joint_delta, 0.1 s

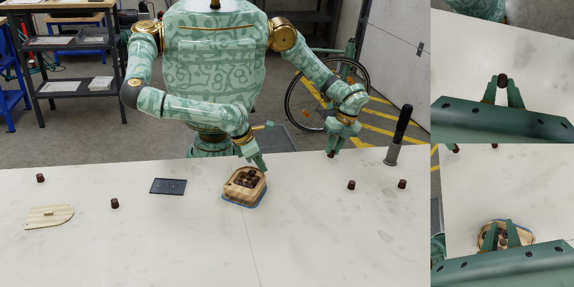R joints 84 10 -94 86 -113 63 -33, 469 107 105, 0 50 -87, 100 0 0, 18. L joints 3 47 10 118 112 -136 68, 358 390 72, 0 -17 -99, 1 99 -17, 20. Torso joints 291. Camera 1355 -145 756, -84 10 -53, 11 99 0

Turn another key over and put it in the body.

R405557583528557372437500 L551485494442599534475494 T501
